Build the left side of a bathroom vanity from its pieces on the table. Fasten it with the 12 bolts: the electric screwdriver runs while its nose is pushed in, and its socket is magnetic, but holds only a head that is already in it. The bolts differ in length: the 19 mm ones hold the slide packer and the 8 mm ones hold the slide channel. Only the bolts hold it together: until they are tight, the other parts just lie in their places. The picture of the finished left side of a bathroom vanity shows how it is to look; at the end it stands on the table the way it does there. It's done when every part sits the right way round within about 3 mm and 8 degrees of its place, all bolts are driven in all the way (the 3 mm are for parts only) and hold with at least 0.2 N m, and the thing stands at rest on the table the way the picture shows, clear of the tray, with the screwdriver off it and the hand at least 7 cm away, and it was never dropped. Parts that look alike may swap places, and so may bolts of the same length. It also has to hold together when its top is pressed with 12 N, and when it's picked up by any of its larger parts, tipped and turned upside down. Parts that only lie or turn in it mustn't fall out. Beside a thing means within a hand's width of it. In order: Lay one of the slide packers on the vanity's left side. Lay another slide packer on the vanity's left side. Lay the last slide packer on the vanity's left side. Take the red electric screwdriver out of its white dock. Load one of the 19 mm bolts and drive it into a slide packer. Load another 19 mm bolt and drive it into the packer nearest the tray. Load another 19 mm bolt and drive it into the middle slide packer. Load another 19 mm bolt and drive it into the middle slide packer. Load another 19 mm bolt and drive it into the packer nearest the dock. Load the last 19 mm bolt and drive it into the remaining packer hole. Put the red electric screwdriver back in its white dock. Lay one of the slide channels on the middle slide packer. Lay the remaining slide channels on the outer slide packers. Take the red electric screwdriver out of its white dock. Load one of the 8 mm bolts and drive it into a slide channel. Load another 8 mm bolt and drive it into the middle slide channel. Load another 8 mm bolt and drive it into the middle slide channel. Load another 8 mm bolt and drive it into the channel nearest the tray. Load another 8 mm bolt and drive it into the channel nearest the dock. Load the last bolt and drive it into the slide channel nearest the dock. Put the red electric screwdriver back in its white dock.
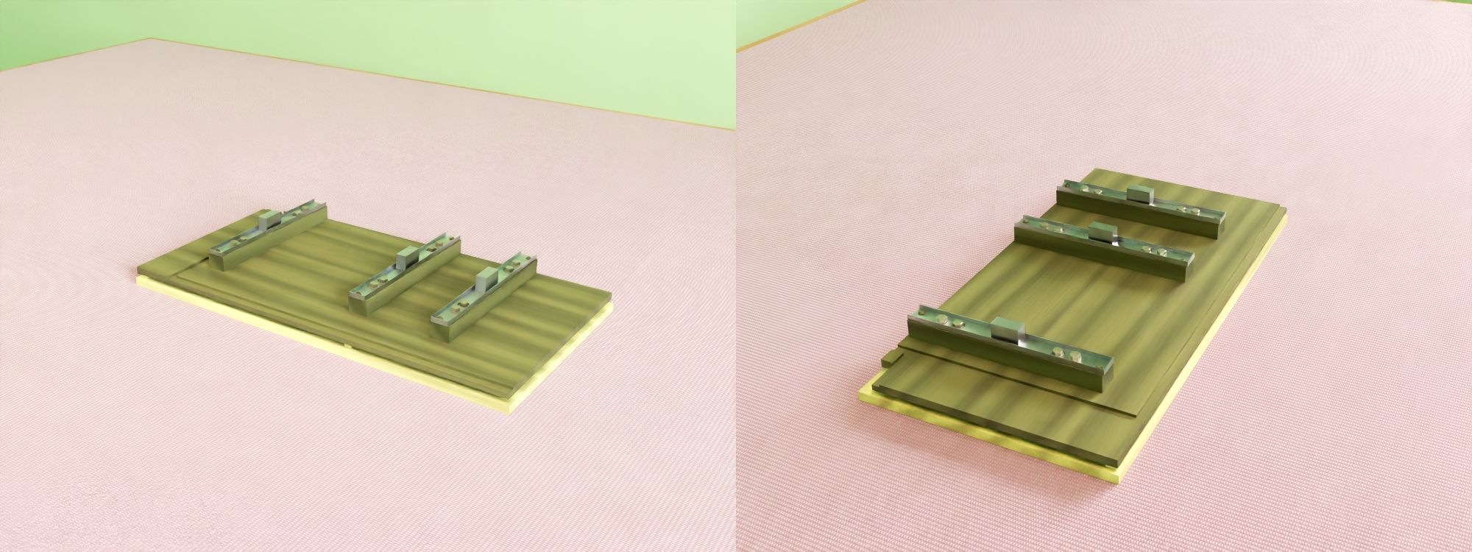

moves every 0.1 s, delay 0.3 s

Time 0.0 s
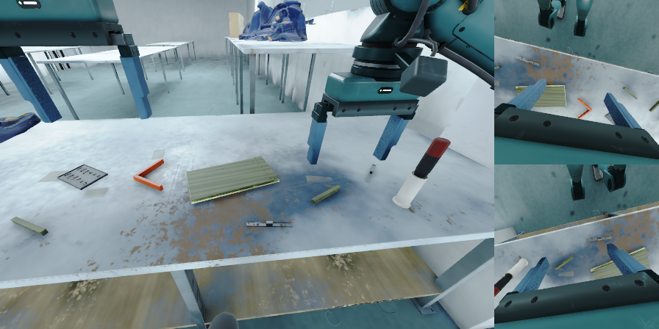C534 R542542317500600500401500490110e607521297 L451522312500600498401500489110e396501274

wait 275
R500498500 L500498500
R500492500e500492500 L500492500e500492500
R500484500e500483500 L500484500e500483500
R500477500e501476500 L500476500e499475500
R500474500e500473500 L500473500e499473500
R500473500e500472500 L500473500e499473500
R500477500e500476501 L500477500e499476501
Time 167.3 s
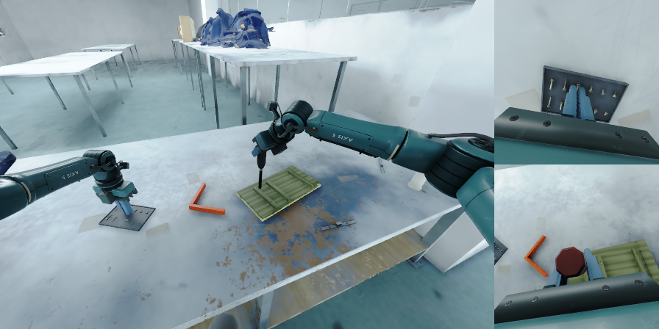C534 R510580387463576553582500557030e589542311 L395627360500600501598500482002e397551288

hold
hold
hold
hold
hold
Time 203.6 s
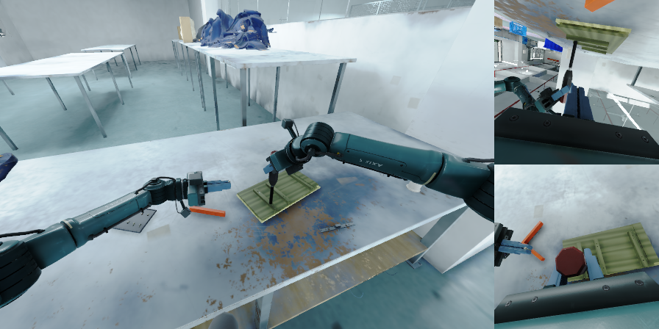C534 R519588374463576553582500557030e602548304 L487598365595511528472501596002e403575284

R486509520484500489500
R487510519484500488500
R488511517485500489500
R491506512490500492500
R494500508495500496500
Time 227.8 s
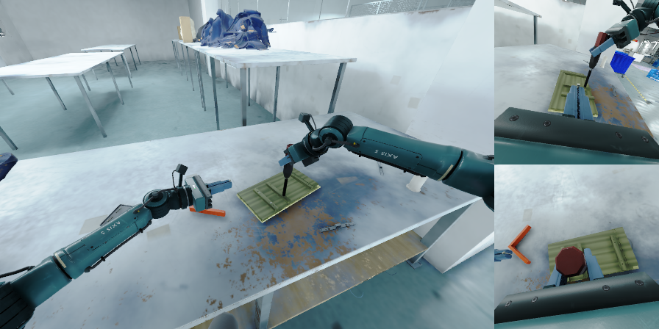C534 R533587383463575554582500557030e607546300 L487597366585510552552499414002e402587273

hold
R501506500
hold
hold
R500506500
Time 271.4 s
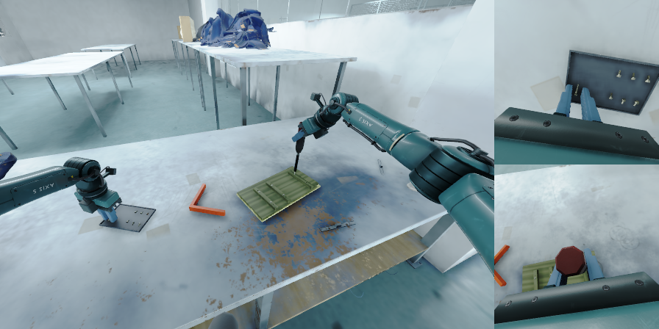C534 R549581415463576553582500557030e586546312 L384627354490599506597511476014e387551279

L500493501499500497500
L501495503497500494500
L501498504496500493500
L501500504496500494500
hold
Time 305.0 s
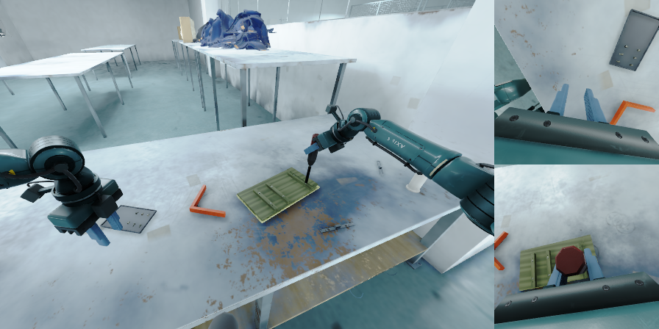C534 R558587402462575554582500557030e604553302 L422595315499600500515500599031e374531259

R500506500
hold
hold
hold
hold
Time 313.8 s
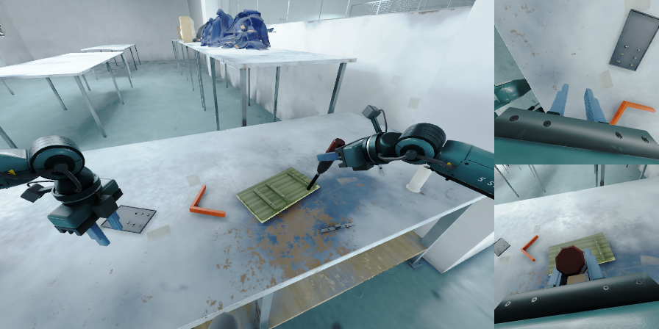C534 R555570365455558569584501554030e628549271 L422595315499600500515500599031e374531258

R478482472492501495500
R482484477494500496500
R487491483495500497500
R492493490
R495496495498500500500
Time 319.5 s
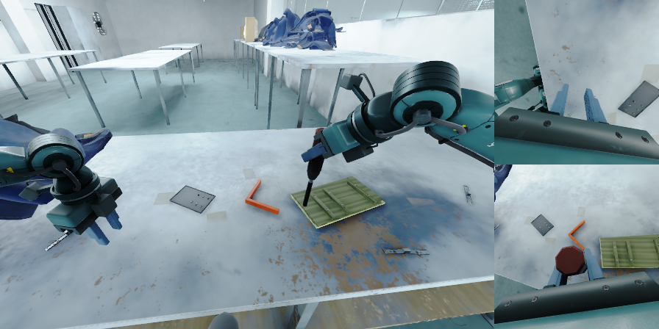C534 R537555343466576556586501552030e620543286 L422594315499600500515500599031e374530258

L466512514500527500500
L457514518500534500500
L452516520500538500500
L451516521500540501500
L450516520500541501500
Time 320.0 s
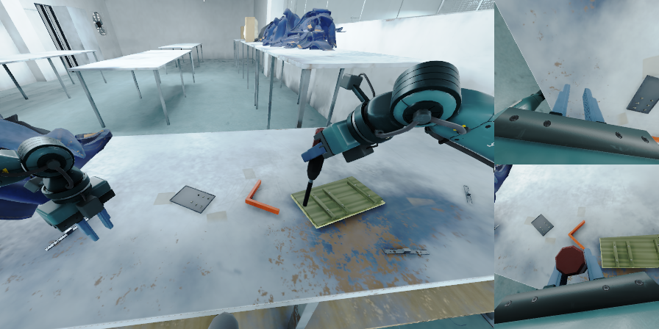C534 R537555343466576556586501552030e620543286 L410598320500600501544500590026e373532256

L450516520500542500500e503504508
L450515520500541500500
L450516520500541501500
L450517519500540501500
L454516518500537500500
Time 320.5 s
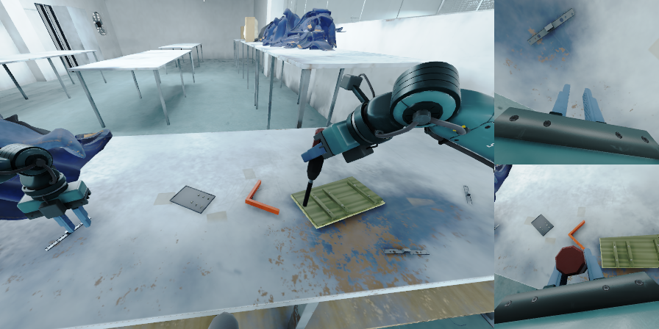C534 R537556343466575556586501552030e621543286 L384607331501600500593499538026e373536257

L460515516501532500500
L472517512501524500500
L482520509500516501500
L491520505500509501500
L497516502
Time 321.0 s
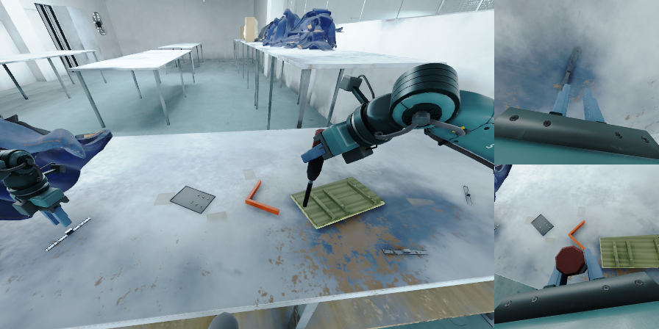C534 R537556342466576556586501551030e621543286 L361616339501600500597499475026e378542267

L499509500
hold
L500500501
hold
hold
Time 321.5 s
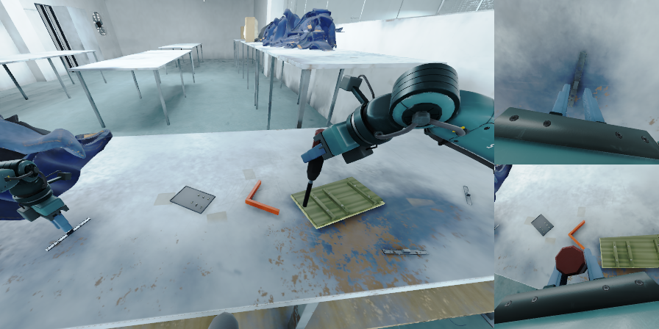C534 R537556343466576556586501552030e621543286 L357623341501600500594500465026e382547273

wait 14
L500501500
L500505500
L500508501
L499510501
L499510500
L499509499
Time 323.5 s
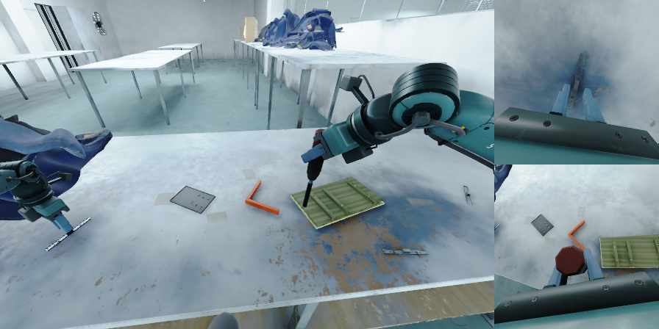C534 R537556343466576556586501552030e621543286 L357625341500600500594500465026e382548273

L500507500
hold
hold
L500500500500500500474
hold
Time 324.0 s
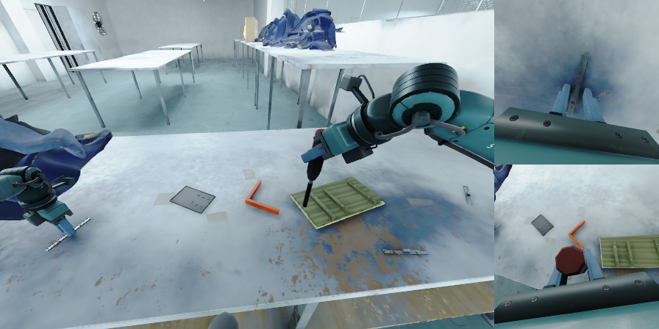C534 R537556343466576556586501552030e621543286 L357629341500600500594500465026e384551275

hold
hold
hold
hold
hold
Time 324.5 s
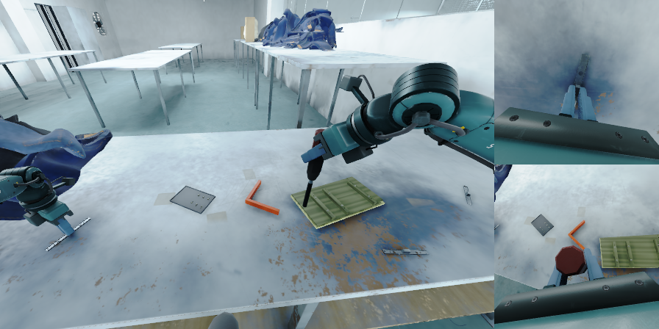C534 R537556343466576556586501552030e621543286 L357629342500600500594500465007e384551275

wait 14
L500494500
L501486500
L507476502500496500500
L517471505500491500500
L529471510500485500500
L539476513500479500500e501482503
L545482514500476500500
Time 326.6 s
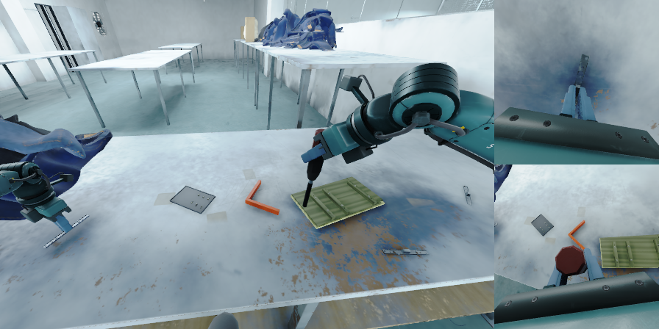C534 R537556343466576556586501552030e621543286 L358624342500600500594500467007e382548273

L546485514500475500500
L544487513500476500500
L541487512500477500500
L535489510500480499500
L528491509501484499500
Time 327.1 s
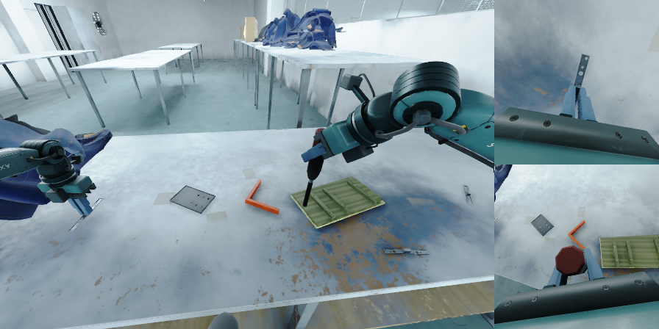C534 R537556343466576556586501552030e621543286 L377612348500600500600500502007e383539275

L520494507500489500500
L514497505500493500500
L507499502
hold
hold
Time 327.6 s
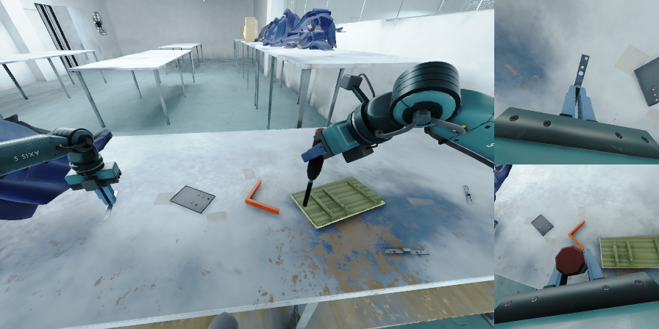C534 R537556343466576556586501552030e621543286 L394607353500600501594500534007e387536280

hold
L500500500
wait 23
B500499500
B500497500
B500494500
B500492500
B500490500
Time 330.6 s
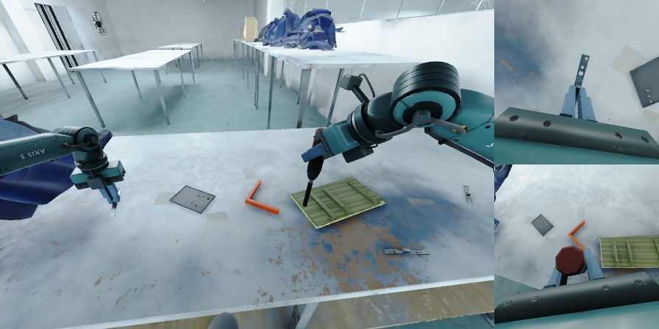C534 R537556343466576556586501552030e621543286 L396606354500600500593500537007e388536281

B500489500
B500487500
B500485500
B500483500
B500481499
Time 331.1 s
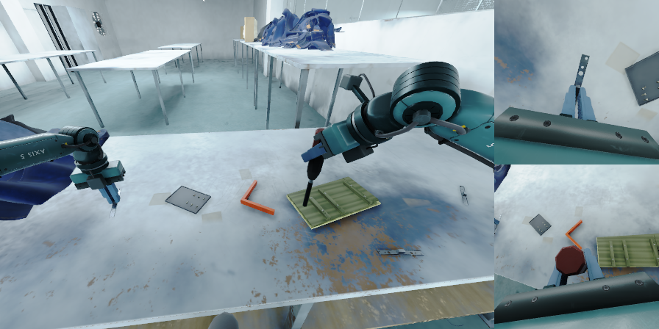C534 R537556343466576556586501552030e620543286 L396606354500600500593500537007e387536281

B500480499
B500478500
B500476500
B500474500
B500473500
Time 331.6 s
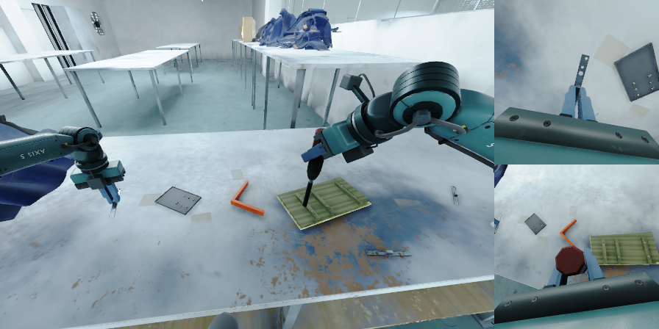C534 R537556343466576556586501552030e619543286 L396606354500600500593500537007e387536281

B500471500
B500470499
B500468499
B500467500
B500466500
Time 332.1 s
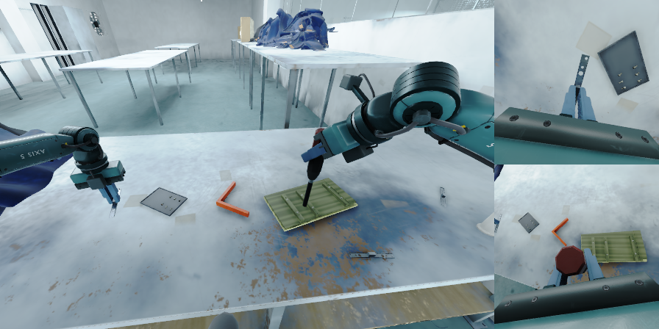C534 R537556343466576556586500552030e619543286 L396606354500600500593500536007e387536281

B500465500
B500464499
B500462500
B500461500
B500461500
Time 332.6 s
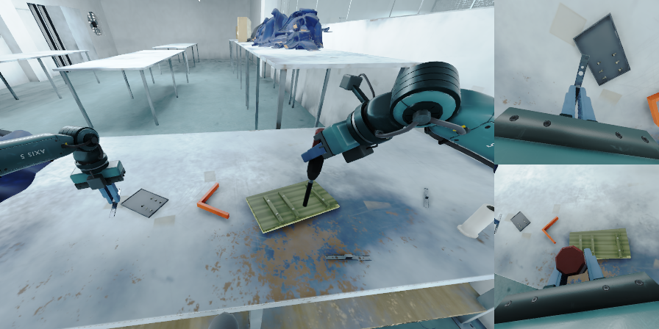C534 R537556343466576556586501552030e619543286 L396606354500600500593500536007e386536281

B500461499
B500460499
B500458499
B500458500
B500458500
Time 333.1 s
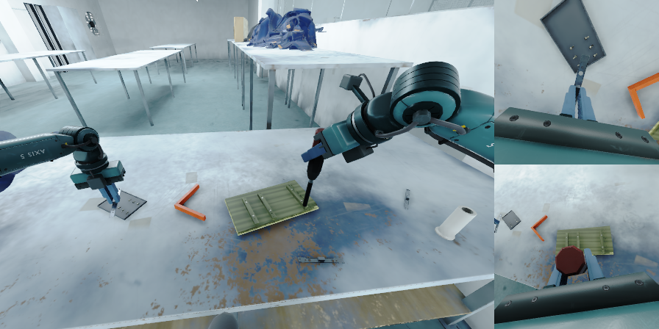C534 R537556343466576556586501552030e619543286 L396606354500600500593500536007e386536280

B499458500
B499458499
B500457499
B500457499
B500457500
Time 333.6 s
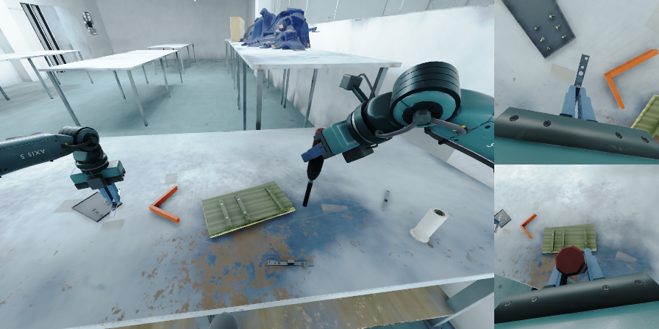C534 R537556343466576556586501552030e618543286 L396606354500600500593500537007e386536280

B500457500
B500458500
B500459499
B500459499
B500459500
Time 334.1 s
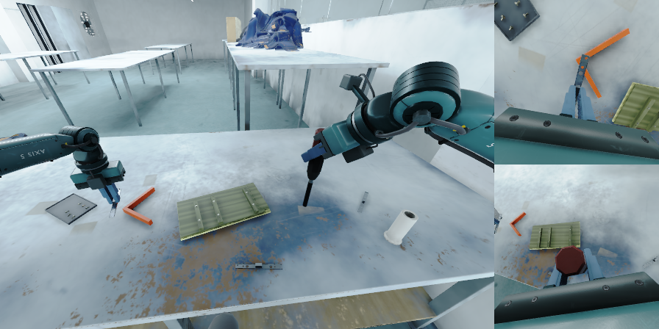C534 R537556343466576556586501552030e618543286 L396606354500600500593500537007e386536281

B500459500
B500461500
B500462499
B500462499
B500463500
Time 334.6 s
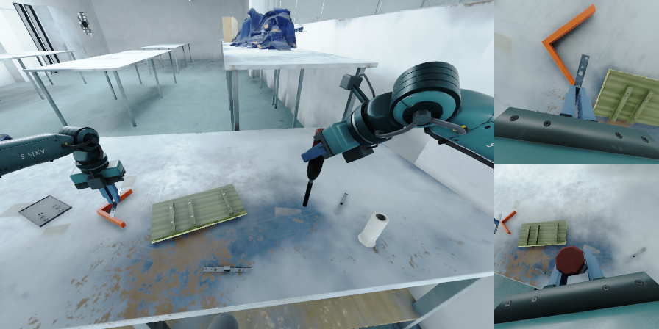C534 R537556343466576556586501552030e618543286 L396606354500600500593500537007e386536280

B500465500
B500466500
B500467499
B500468500
B500470500
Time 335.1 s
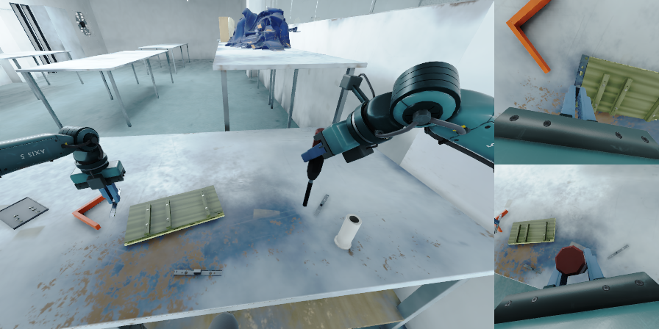C534 R537556343466576556586501552030e619543286 L396606354500600500593500537007e386536280

B500471500
B500472499
B500474499
B500476500
B500477500
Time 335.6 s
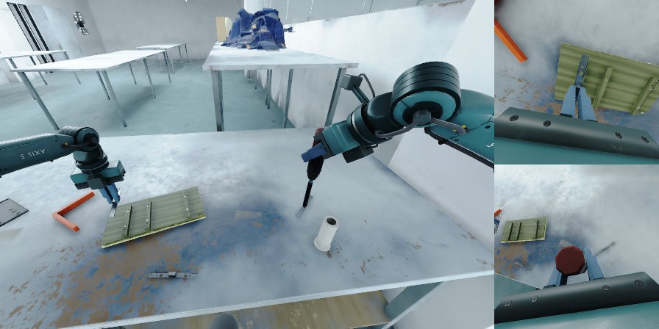C534 R537556343466576556586501552030e619543286 L396606354500600500593500536007e387536281

B500479500
B500481500
B500483500
B500484500
B500486500
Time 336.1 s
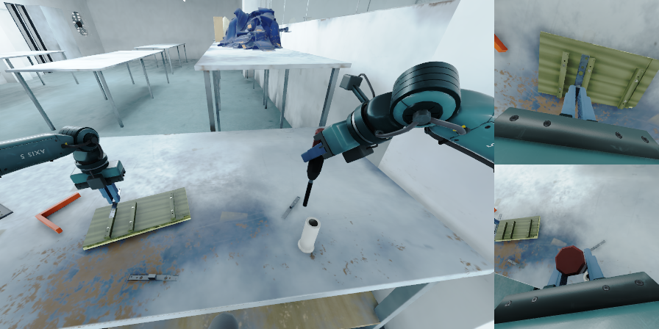C534 R537556343466576556586501552030e619543286 L396606354500600500593500537007e387536281

B500488500
B500490499
B500492499
B500495500
B500497501
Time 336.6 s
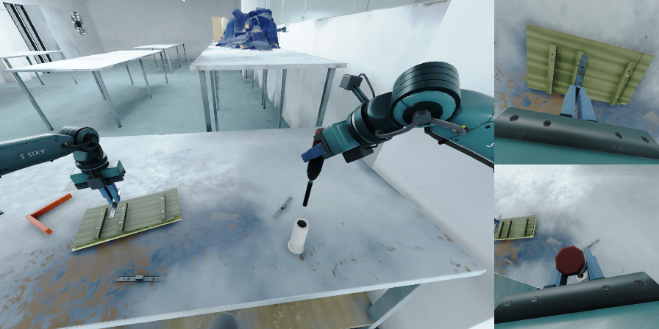C534 R537556343466576556586501552030e620543286 L396606354500600500593500537007e387536281

hold
hold
hold
hold
hold
hold
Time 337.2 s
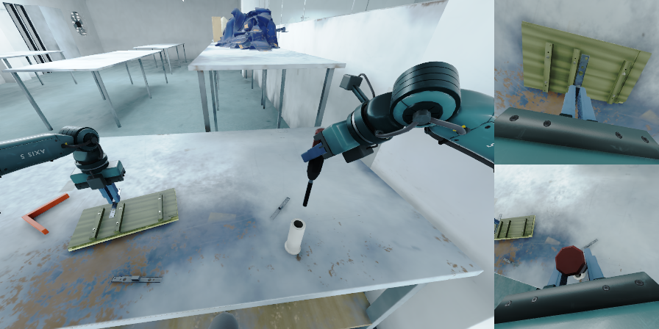C534 R537556343466576556586501552030e621543286 L396606354500600500593500536007e388536281

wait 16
R500499499500499500500 L499501500
R498500496500493500500 L497506499
R495500493500486500500 L494512499500499500500
R493501491500481500500 L493517499
R492500489500479500500 L493519499500499500500
R492500488500478500500 L496520499
R493501487500477500500 L498518500
R493503488500478500500 L499515501
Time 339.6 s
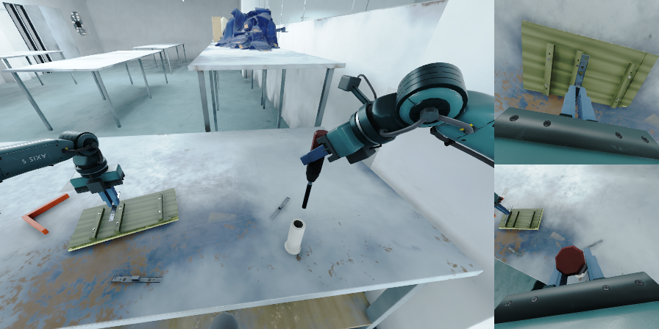C534 R536556340457576549576500565030e622543284 L394611354500600500593500537007e388538281

R494505489500480501500 L499511501
R496508492500486500500 L500507500
R499510496500493500500 L500504500
R500507498 L500502500
R500503499
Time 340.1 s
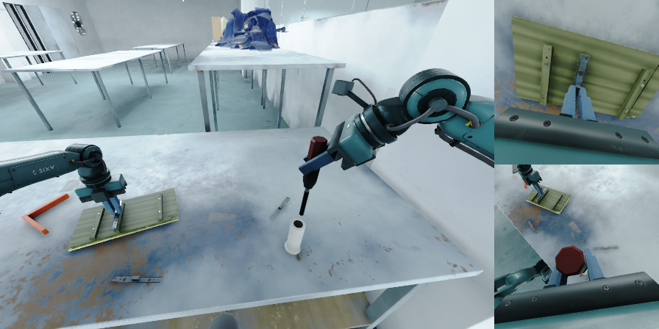C534 R531558334441576529545501589030e623546282 L393619354500600500593500538007e389543282

hold
hold
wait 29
R500504500 L499501499
R500509499501500500500 L499502499
R500515499
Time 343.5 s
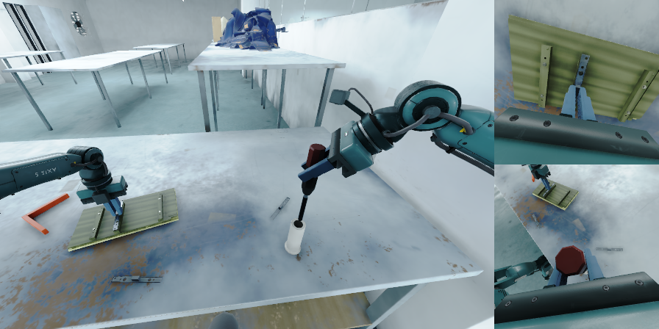C534 R531561333440576525539501592030e623547281 L393621354500600500593500538007e389543282

R500519499 L500502500
R500524499 L500503500
R500528499 L501504500
R500531499
R500530499
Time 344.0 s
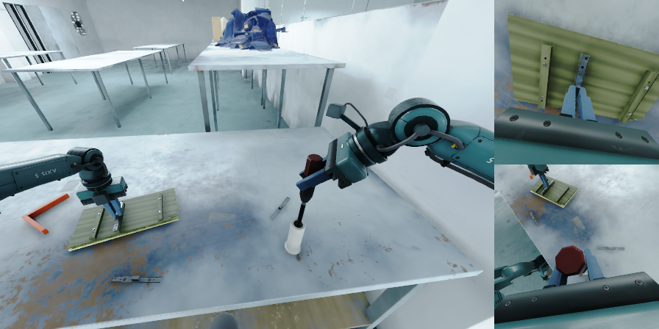C534 R531568333440575526539500592030e624548279 L392622353500600500593500538007e389544282

R500529500
R500526500
R500521500
R501515499
R501511500
